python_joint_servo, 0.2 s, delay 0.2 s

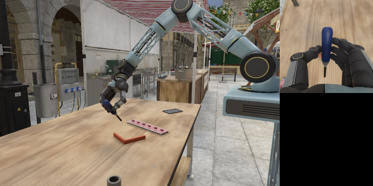R joints 11 46 24 99 37 46 -30, 723 254 938, -9 67 -74, 99 13 -1, 25, tips 0 -25 175, 30 23 178, 0 23 177, -30 23 177. Torso joints 512. Base. Camera 82 1012 1177, 51 -84 -16, -86 -52 0
arm.servo_j([0.199, 0.809, 0.415, 1.721, 0.642, 0.801, -0.522])
arm.gripper.move(0.025)
arm.move_thumb(0.000, -0.025, 0.175)
arm.move_index(0.030, 0.023, 0.178)
arm.move_middle(0.000, 0.023, 0.177)
arm.move_ring(-0.030, 0.023, 0.177)
torso.move(0.512)
base.move(0.000, 0.000, 0.000)

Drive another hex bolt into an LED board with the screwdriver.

arm.servo_j([0.268, 0.759, 0.363, 1.803, 0.752, 0.605, -0.422])
arm.gripper.move(0.011)
arm.move_thumb(0.000, -0.001, 0.166)
arm.move_index(0.030, 0.010, 0.174)
arm.move_middle(0.000, 0.009, 0.172)
arm.move_ring(-0.030, 0.010, 0.172)
